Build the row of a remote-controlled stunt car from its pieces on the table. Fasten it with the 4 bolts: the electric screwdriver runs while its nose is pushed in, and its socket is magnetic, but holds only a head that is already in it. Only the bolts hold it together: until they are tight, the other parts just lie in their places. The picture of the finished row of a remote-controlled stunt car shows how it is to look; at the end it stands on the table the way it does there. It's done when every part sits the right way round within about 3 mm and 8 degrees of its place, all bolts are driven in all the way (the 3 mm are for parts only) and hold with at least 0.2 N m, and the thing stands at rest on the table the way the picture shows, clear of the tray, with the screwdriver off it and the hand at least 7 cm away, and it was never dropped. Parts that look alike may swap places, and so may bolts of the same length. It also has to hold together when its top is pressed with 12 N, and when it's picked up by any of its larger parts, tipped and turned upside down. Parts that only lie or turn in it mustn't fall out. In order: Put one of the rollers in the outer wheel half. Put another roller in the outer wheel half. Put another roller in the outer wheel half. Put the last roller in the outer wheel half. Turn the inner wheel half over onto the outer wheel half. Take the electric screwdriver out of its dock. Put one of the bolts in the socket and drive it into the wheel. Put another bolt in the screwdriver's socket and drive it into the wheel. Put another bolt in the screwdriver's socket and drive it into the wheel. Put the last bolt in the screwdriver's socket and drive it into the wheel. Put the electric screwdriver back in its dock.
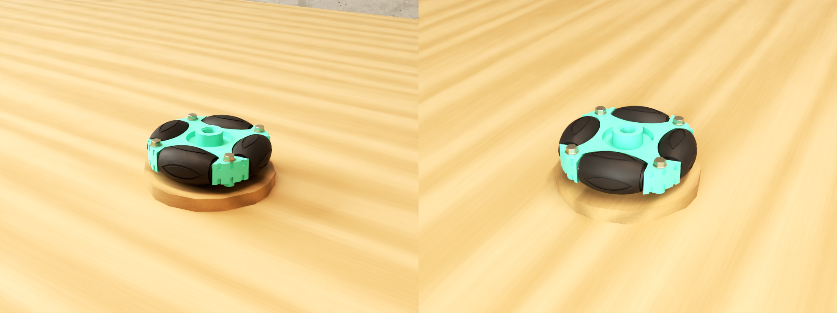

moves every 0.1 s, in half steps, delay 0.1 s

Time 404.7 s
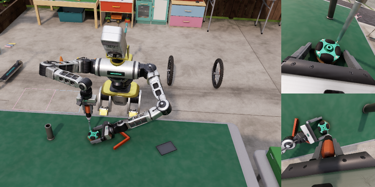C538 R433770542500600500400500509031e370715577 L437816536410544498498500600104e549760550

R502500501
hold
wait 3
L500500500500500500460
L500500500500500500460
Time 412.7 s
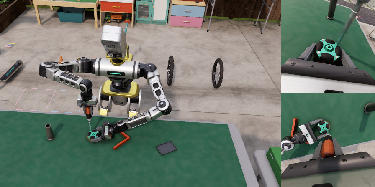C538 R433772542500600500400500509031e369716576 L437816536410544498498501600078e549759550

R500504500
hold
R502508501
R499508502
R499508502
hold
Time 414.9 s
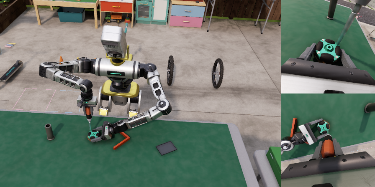C538 R433773542500600500400500509031e369717576 L437816536410544498498501600078e549759550

hold
hold
hold
hold
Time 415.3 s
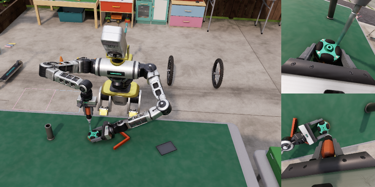C538 R433774542501600500400501509031e369717576 L437816536410544498498501600078e549759550

hold
hold
hold
hold
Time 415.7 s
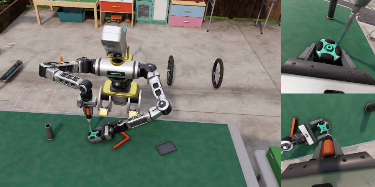C538 R433774542501600500400501509031e369717576 L437816536410544498498501600078e549759550

hold
hold
hold
hold
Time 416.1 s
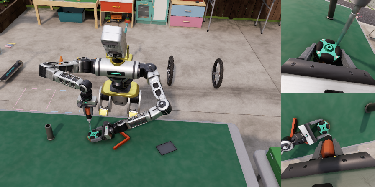C538 R433774542501600500400501509031e369717576 L437816536410544498498501600078e549759550

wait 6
R500506500
hold
R502506501
hold
R500506500
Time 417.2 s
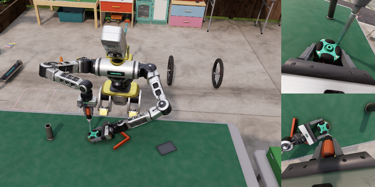C538 R433774542500600500400500509031e369717576 L437816536410544498498501600078e549759550

hold
hold
R499506502
hold
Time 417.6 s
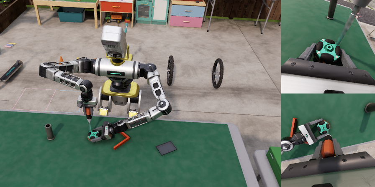C538 R433774542500600500400500509031e369717576 L437816536410544498498501600078e549759550

hold
R498506499
hold
R500506500
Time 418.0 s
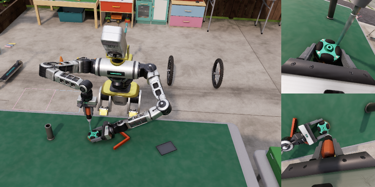C538 R433774542500600500400500509031e369717576 L437816536410544498498501600078e549759550

hold
hold
R500506500
hold
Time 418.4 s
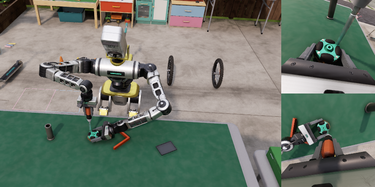C538 R433774542500600500400500509031e369717576 L437816536410544498498501600078e549759550

hold
R500506500
hold
R500508500
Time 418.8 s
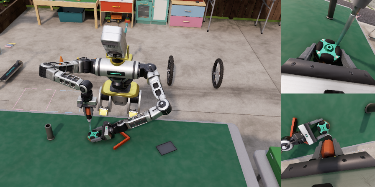C538 R433774542500600500400500508031e369717576 L437816536410544498498501600078e549759550

hold
hold
hold
hold
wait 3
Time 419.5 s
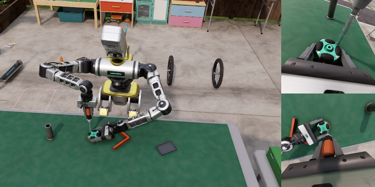C538 R433774542500600500400500509031e369717576 L437816536410544498498501600078e549759550

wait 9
R500504500 L500502500
R498500499 L500506500
R498496499
R500494500 L500508500
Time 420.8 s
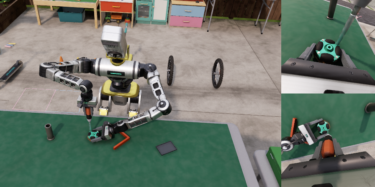C538 R433774542500600500400500509031e369717576 L437816536410544498498500600078e549760550

R501490503
R501484503
R500480500
R501482498
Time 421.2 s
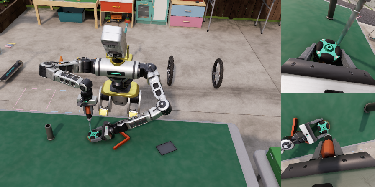C538 R433772543500600500400500509031e369717576 L437816536410543498498500600078e549760551

R501478498
R501474498 L500504500498500499504
R500476500
R498480499 L500502500500500500526
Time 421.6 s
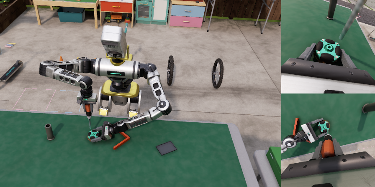C538 R433767542500600500400500509031e370715577 L437816536410544498498500600078e549760551

R498488499
hold
L502500501
hold
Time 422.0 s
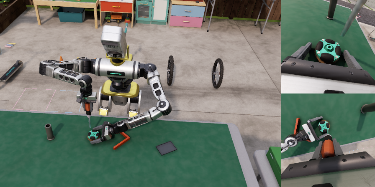C538 R433765542500600500400500509031e370714577 L437816536410543498498500600104e549760551

hold
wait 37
R500490500 L504496500
R502478501e503486506 L512490500
R500458500 L525480501
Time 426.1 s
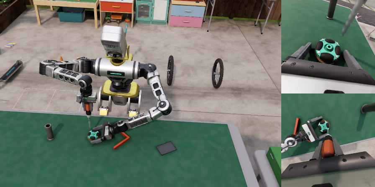C538 R433765542500600500400500509031e370714577 L437816537410543498498500600104e550760551

R494436499 L540470502
R480432498500506500500 L551462504
R464444495500512500500 L559456506
R440464488500520500500e471492530 L568456507498502496500
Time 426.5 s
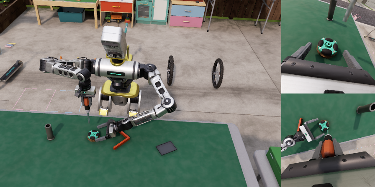C538 R431753542500600500401500511031e370709579 L445810537410543498498500600104e558754552

R420480486500528500500 L574458508495502493500
R409486485500532500500 L580466509489506482500
R406488483500532500500 L586476510484512475500e533394526
R405486480499532502500 L593480512481514468500
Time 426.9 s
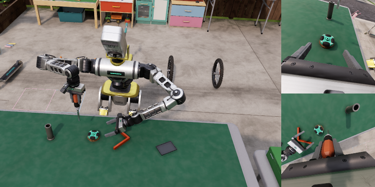C538 R415747539501600500405501530031e363710587 L462801538413550497500505600104e570740558

R407486481499532502500 L599482516480516466500
R406486483500532500500 L603484518481518464500e528416555
R407486481500532500500 L603486518482520462500e538446563
R408486479499532502500 L606488517482522462500e548478569
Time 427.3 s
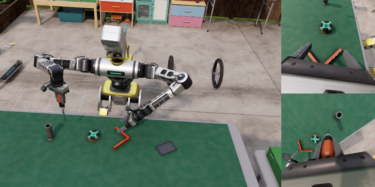C538 R394745535501600500415501552031e357713593 L483796541427568498514518597104e577718568

R410486480499532502500 L607488515484524463500e554504570
R425498487500526500500 L606488517487524463500e554524570
R445514491500518500500 L606486517487524463500e551540568
R469530494499510502500 L607484515489524464500e544550564
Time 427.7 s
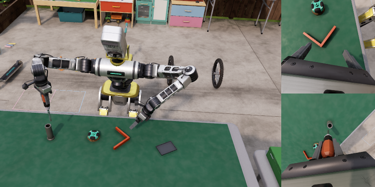C538 R374743532501600500429501571031e354715596 L506793545447585499536524590104e589718584

R490540497499504502500 L607484515490526462500e534554557
R501546498e492512507 L608484516492528461500e526554547
R503546499 L609482514494528462500
R502546501 L607480515498526464500e513538537
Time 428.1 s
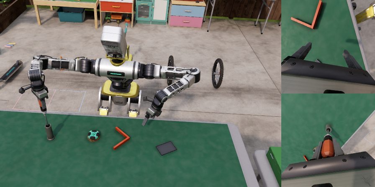C538 R370752531500600499433500574031e352718598 L529789548472596499559518579104e598730597

R502550501e493518505 L600478514499526465500
R502550501 L579480511500520472500
R501550503 L553486508500514479500
R499550502 L530494504
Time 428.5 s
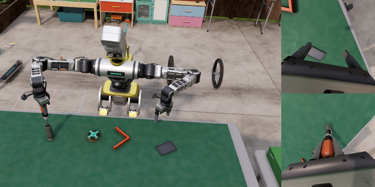C538 R371763531500600499432500574031e350722600 L550784551495600500575504566104e600737605

R498548499 L512496500500502496500
R500542500
R500534500
R498524499
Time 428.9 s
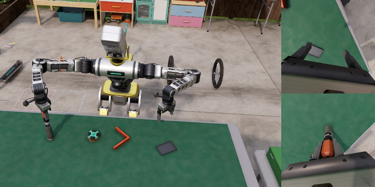C538 R370774531500600499433500574031e349726600 L554784551500600500577500564104e601737606

R499518502
R501512503
R500508500
R500504500
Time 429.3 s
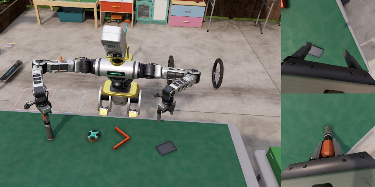C538 R370779531500600499433500574031e349727601 L554784551500600500577500564104e601737606

hold
hold
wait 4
R501502498500500500514
R501502498500500500511
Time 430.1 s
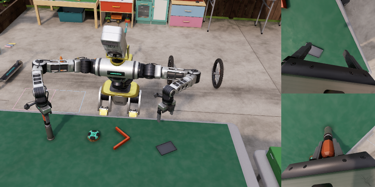C538 R370779532500600500433500574031e349728601 L554784551500600500577500564104e601737606

hold
hold
R499500502500500500524
hold
R500500500
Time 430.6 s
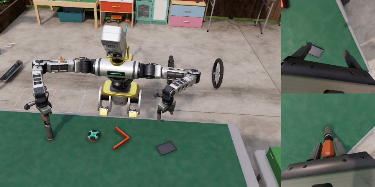C538 R370780531500600500433500574050e349728601 L554784551500600500577500564104e601737606

hold
R500498500500500500505
R502488501
R502474501
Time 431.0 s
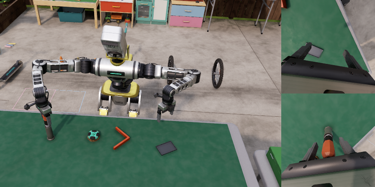C538 R370779531500600500433500574071e349728601 L554784551500600500577500564104e601737606

R500456500
R500442500
R500436500e508474498
R500434500
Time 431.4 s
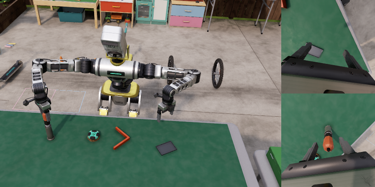C538 R370770532500600499433500574071e349725600 L554784551500600500577500564104e601737606

R501432498
R499438497 L500500500
R499454497
R500472500
